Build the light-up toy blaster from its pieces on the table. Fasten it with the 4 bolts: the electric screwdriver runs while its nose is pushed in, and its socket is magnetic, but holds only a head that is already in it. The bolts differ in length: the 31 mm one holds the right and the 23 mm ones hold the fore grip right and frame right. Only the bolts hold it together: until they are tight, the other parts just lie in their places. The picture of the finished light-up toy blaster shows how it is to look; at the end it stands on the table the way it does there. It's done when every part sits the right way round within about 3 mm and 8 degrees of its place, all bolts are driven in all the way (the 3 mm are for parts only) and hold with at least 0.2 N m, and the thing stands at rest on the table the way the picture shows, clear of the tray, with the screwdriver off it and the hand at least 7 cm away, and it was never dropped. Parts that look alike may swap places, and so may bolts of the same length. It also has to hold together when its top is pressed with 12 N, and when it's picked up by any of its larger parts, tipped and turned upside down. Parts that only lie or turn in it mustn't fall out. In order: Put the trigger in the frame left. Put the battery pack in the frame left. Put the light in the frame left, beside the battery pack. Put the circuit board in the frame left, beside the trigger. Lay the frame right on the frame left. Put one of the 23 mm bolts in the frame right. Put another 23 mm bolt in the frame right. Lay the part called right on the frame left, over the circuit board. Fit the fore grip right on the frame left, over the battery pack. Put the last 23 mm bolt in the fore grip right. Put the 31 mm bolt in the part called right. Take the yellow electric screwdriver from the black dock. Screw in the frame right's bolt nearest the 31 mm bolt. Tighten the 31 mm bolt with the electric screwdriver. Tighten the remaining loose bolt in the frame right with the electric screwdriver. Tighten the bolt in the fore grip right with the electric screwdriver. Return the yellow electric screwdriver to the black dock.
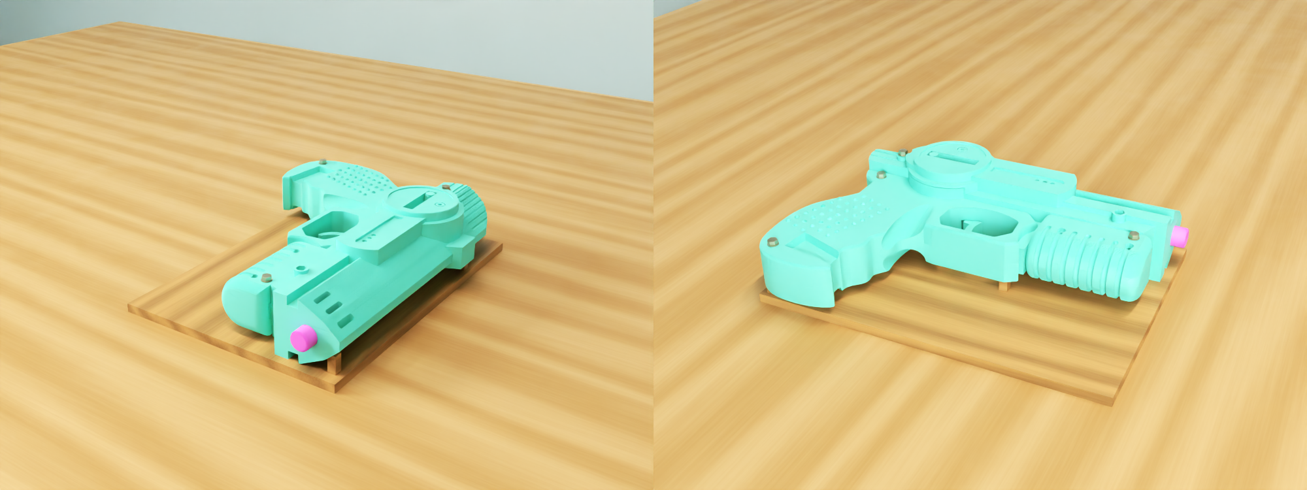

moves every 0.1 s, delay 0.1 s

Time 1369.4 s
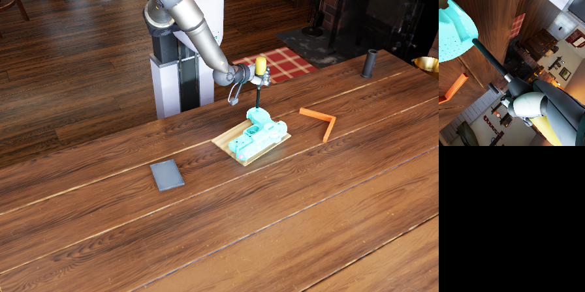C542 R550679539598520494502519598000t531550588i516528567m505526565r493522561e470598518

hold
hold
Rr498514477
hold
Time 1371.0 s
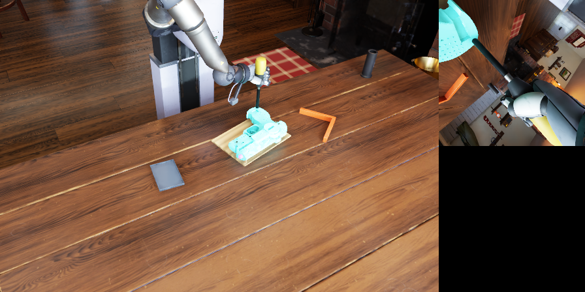C542 R550679539598521494502519598000t531550588i516528567m505526565r493522561e470598518

hold
hold
hold
Rr500514477
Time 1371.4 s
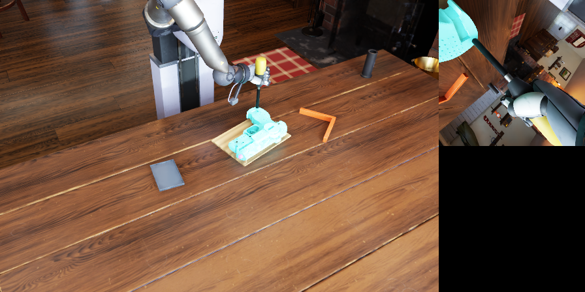C542 R550679539598521494502519598000t531550588i516528567m505526565r493522561e470598518

Rt498511494
hold
hold
Rr499514477
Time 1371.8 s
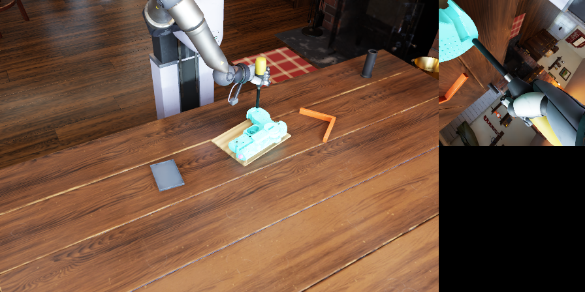C542 R550679539598520494502519598000t531550588i516528567m505526565r493522561e470598518

R500502500
hold
hold
R500502501
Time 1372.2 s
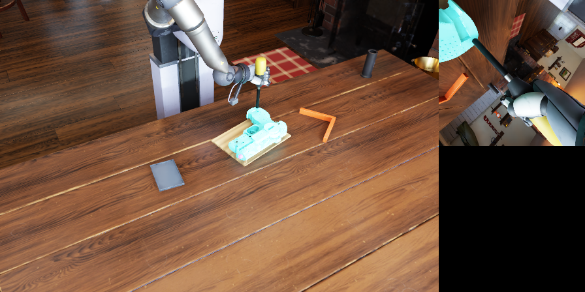C542 R550679539598520494502519598000t531550588i516528567m505526565r493522561e470598518

hold
R500503500
hold
hold
